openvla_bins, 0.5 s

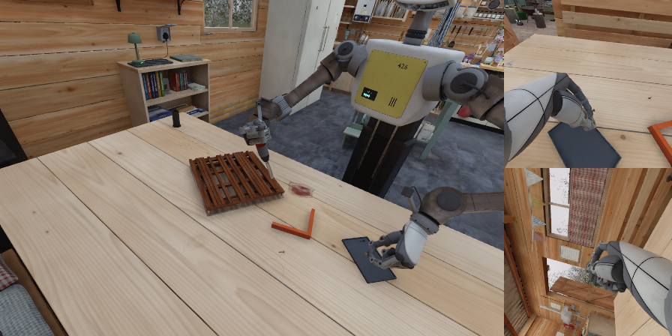R 58 -109 613, 61 8 -79, -76 36 -55, 0, tips 25 84 119, 25 83 97, 6 39 68, -12 34 64. L 332 245 643, -60 46 66, 27 -65 71, 0, tips 19 -45 122, 20 -57 123, 7 -49 69, -11 -46 61. Base. Camera 605, 9 -82 -57

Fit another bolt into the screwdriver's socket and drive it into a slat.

149 161 81 131 136 75 1 128 128 128 128 128 128 128 128 128 128 128 128 117 113 122 144 107 150 1 128 128 128 128 128 128 128 128 128 128 128 128 128 128 128
